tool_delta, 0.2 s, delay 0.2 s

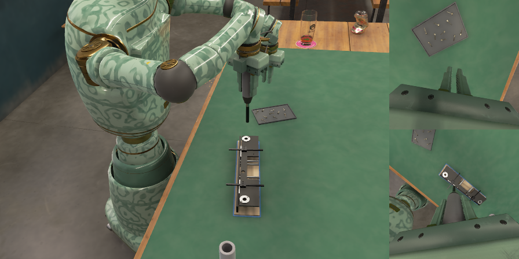R 105 582 909, 0 100 -1, 70 0 -72, 33. L 217 751 1235, -1 100 0, -87 -1 50, 12. Base. Camera 856, -5 62 78, 100 9 0

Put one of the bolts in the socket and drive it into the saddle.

R500500499500500500468 L543439534501500482497
